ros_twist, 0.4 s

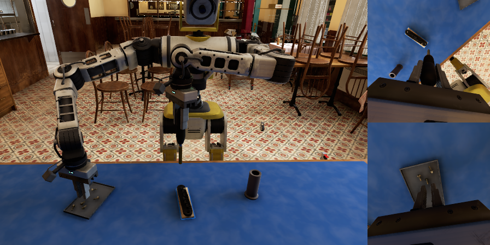R 432 -398 36, 0 0 -100, -34 -94 0, 13. L 363 -78 263, 0 0 -100, -86 -50 0, 31. Base. Camera 1024 -98 588, -90 4 -44, 4 100 2

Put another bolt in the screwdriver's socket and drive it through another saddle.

right_twist: {linear: {x: 0.006, y: 0.004, z: -0.015}, angular: {x: 0.00, y: 0.00, z: 0.06}}
right_gripper: {position: 0.013}
left_twist: {linear: {x: 0.000, y: 0.000, z: 0.000}, angular: {x: 0.00, y: 0.00, z: 0.00}}
left_gripper: {position: 0.000}
cmd_vel: {linear: {x: 0.000, y: 0.000}, angular: {z: 0.000}}
